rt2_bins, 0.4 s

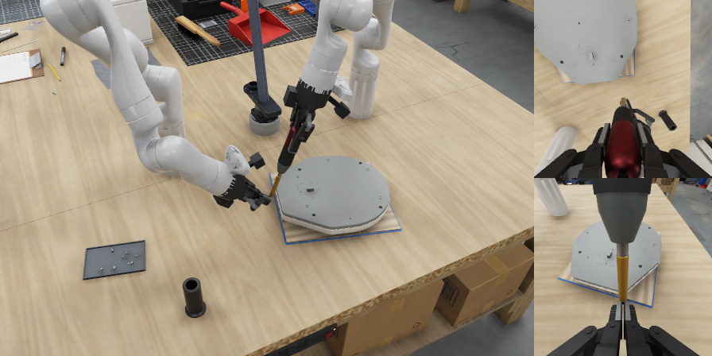R 410 -203 881, -1 70 -71, 100 0 -1, 2. L 411 -121 1038, 0 -33 -94, 93 -35 12, 34. Camera 1199 -571 1741, -67 32 -67, 44 90 0

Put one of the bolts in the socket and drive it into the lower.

0 128 128 127 128 128 128 210 128 128 128 128 128 128 196
